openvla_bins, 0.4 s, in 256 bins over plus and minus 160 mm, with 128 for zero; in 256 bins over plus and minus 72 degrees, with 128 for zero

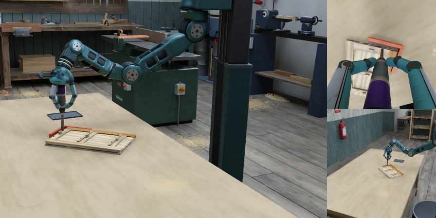R -419 -15 1814, -4 98 21, 53 -15 83, 23, tips 0 -20 151, 16 9 150, -17 10 150. Base. Camera 593, 3 -97 -26

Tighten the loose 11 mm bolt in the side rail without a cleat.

128 128 128 128 128 128 14 128 127 129 128 128 128 128 128 128 128 128 128
